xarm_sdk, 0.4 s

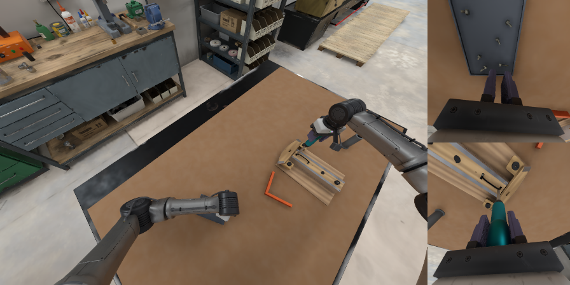R 573 -460 221, 2 -1 -100, 0 100 -1, 34. L 294 -53 43, 0 0 -100, 88 -48 0, 14. Base. Head 0 60. Camera 227 0 766, 50 0 -86, 0 -100 0
right.set_servo_cartesian([572.5, -459.6, 220.6, -179.1, 1.2, -180.0])
right.set_gripper_position(308)
left.set_servo_cartesian([293.8, -53.4, 42.5, -180.0, 0.2, 61.6])
left.set_gripper_position(125)
base.move(0.0, 0.0, 0.0)
head.move(0.1, 59.9)

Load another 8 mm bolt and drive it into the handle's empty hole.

right.set_servo_cartesian([570.7, -457.8, 215.8, -180.0, 1.5, -180.0])
right.set_gripper_position(0)
left.set_servo_cartesian([292.8, -52.4, 42.3, -179.9, 0.2, 61.6])
